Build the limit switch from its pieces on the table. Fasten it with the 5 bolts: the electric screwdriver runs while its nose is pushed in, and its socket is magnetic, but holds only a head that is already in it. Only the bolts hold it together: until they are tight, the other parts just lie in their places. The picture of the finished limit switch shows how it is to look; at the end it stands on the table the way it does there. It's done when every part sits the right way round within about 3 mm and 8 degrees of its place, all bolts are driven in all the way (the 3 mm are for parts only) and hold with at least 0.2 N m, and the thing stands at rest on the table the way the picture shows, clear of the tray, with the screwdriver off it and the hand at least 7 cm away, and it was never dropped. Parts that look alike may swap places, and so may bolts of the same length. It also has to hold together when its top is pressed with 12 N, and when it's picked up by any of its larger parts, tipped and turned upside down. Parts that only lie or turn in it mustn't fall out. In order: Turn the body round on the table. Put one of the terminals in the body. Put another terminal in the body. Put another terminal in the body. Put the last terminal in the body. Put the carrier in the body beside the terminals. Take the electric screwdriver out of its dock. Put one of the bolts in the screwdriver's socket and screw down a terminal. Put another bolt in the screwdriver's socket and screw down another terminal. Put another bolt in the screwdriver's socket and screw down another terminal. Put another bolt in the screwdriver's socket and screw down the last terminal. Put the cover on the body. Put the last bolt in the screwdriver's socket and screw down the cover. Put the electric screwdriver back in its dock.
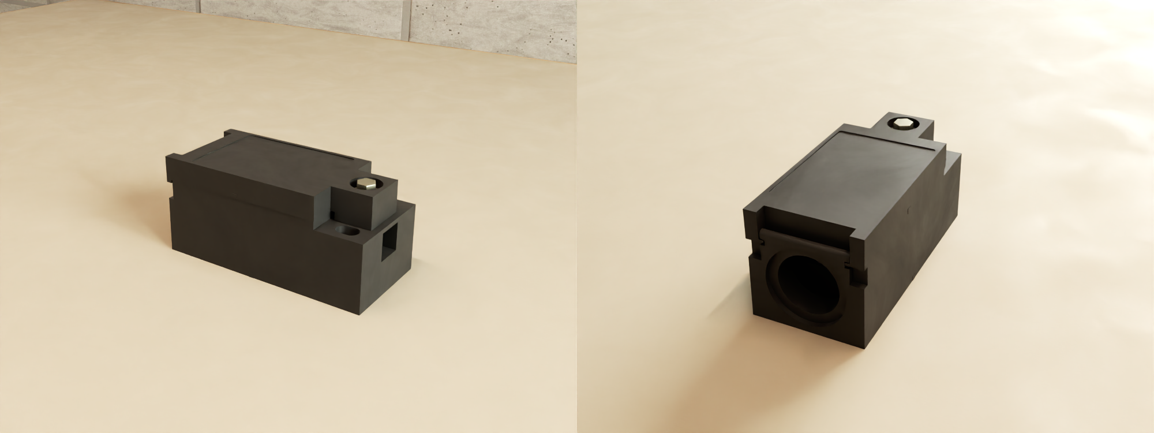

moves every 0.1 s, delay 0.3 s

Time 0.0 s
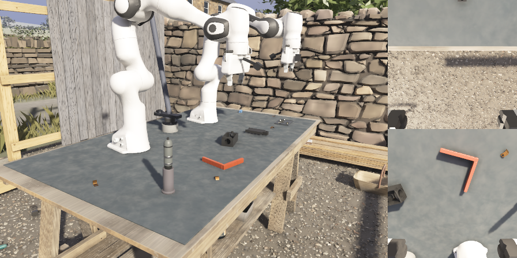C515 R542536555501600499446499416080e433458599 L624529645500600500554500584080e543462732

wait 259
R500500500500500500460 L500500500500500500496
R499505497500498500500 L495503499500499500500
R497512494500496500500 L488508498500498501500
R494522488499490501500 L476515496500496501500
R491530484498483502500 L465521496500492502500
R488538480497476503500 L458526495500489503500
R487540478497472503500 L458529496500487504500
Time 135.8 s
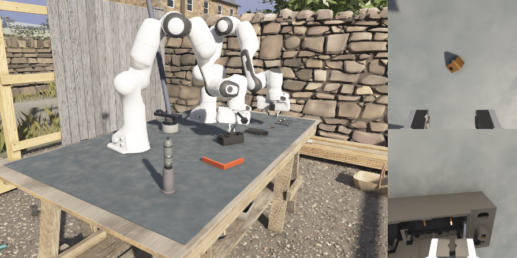C515 R550604622486599495413486452005e475474594 L624601703507598520592501462040e552466728

R507497494516501501500
R504499496511500501500
R502499498
hold
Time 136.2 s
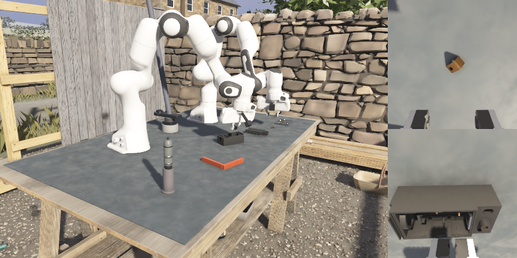C515 R553602619484597520413496451005e475475587 L624601703507598520592501462040e552466728

hold
hold
hold
hold
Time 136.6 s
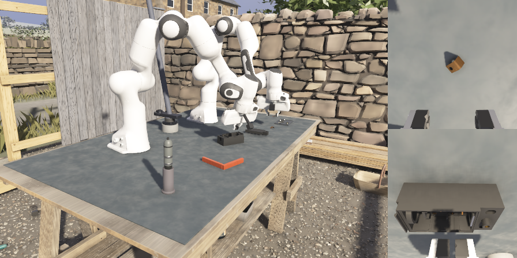C515 R554601618483594529413500451005e475476583 L624601703507598520592501462040e552466728

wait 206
R500500500500500500540
R497502500498500499540
R493503501495500497540
R487505502491500495540
R483506501488501494540
R480508500486501493535
R481508500486501492500
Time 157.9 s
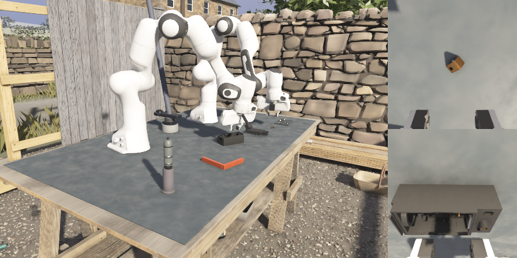C515 R552602619486596525413500451037e475475585 L624601703507598520592501462040e552466728

R483511501488500493500
R486514501491500495500
R489514500
R493510499498500499500
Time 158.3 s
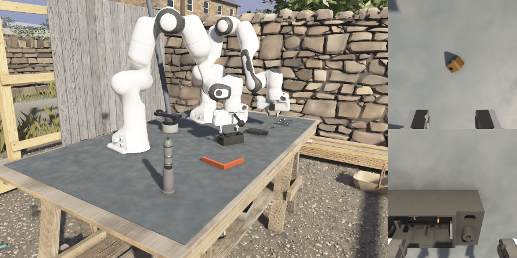C515 R544606619497600506412500452080e470470594 L624601703507598520592501462040e552466728

R497505499
hold
hold
hold
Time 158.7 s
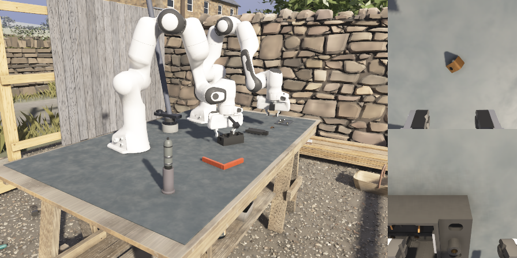C515 R540610619500600501412500452080e472471596 L624601703507598520592501462040e552466728

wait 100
R500501499
R500501499499500500500
R500503499498500500500
R500504499
R499506499499500500500
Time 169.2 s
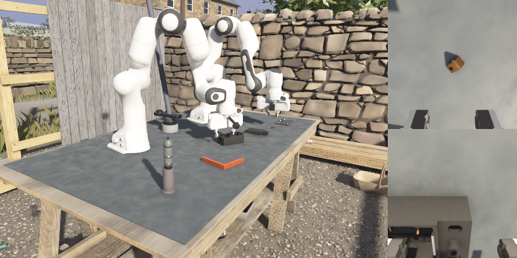C515 R541611618500600501412500452080e472471596 L624601703507598520592501462040e552466728

R499506499
R499506501
R500505500
R500503500
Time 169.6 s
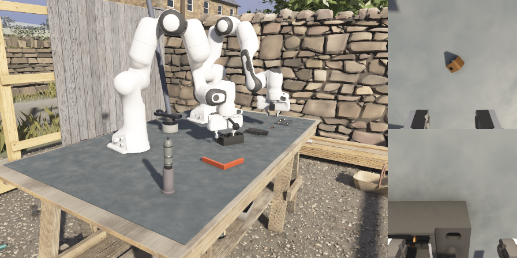C515 R540613618500600499412499452080e473473596 L624601703507598520592501462040e552466728

R500502499
hold
hold
hold
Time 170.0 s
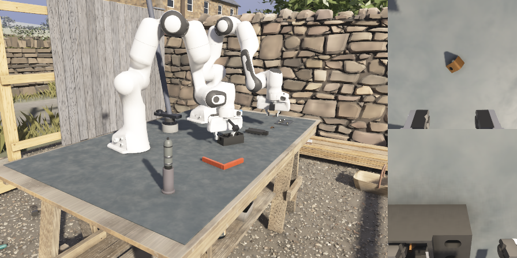C515 R540614618500600499412499452080e475473596 L624601703507598520592501462040e552466728

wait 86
R500501499
hold
hold
R500501500
R500502500
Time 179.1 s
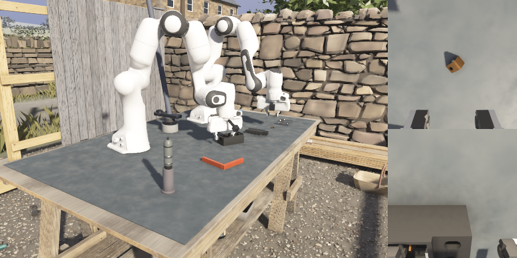C515 R540614618500600499412499452080e475473596 L624601703507598520592501462040e552466728

R500502500
R500502501
hold
R500502500
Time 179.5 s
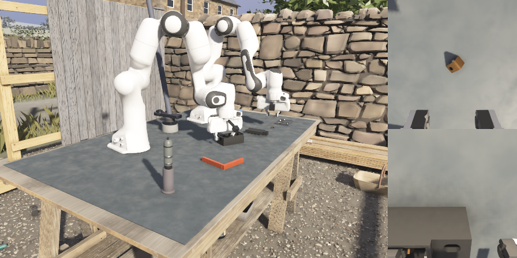C515 R540615618500600499412499452080e475474596 L624601703507598520592501462040e552466728

hold
hold
R500501499
R500502499
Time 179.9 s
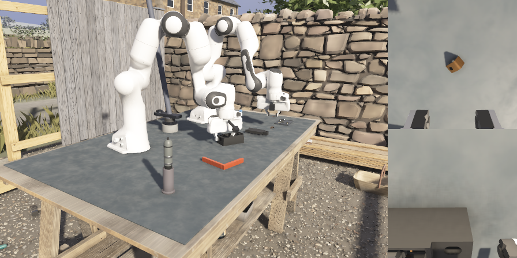C515 R540616618500600499412499452080e476474596 L624601703507598520592501462040e552466728

hold
R500501500
R500501500
hold
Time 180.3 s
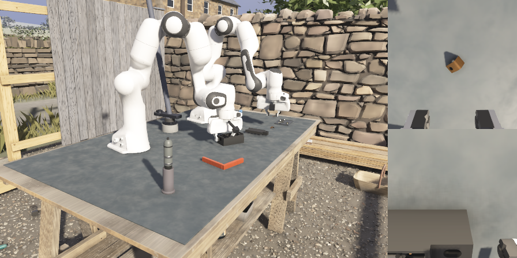C515 R540616618500600499412499452080e476475596 L624601703507598520592501462040e552466728

R501501500
hold
hold
R500500500
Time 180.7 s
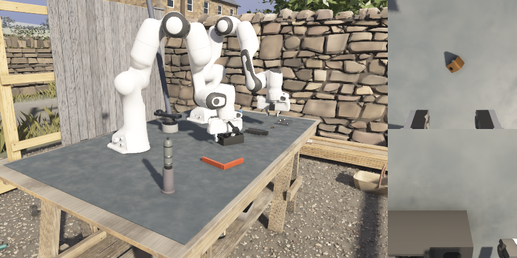C515 R540616618500600499412499452080e477475596 L624601703507598520592501462040e552466728

hold
hold
hold
hold
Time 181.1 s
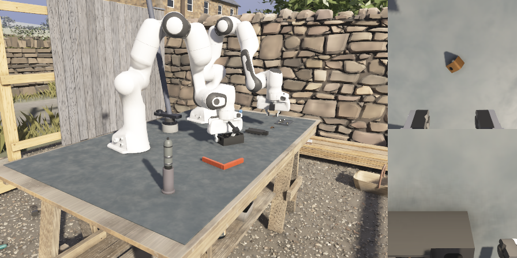C515 R540617618500600499412499452080e477475596 L624601703507598520592501462040e552466728

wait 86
R500498500
R500495500
R500491500
R500487500
R501481499501500501500
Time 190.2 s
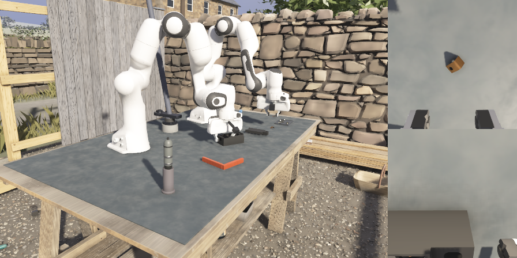C515 R540616618500600499412499452080e477475596 L624601703507598520592501462040e552466728

R506477499504500502500
R514476498508500504500
R522478499513500507500
R528481500517500509500e507508475
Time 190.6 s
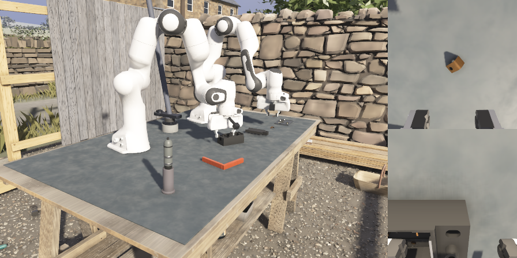C515 R541610618499600500412499452080e472472596 L624601703507598520592501462040e552466728

R528486501518500509500
R523492501515500507500
R514496501510500505500
R506499501
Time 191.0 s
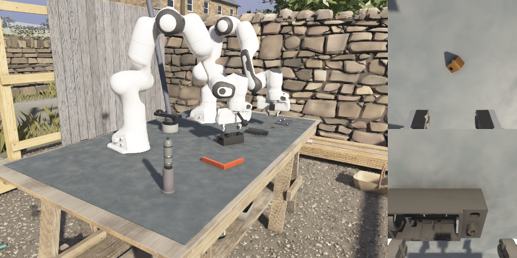C515 R551601617488597521412500452080e472473587 L624601703507598520592501462040e552466728

hold
hold
hold
hold
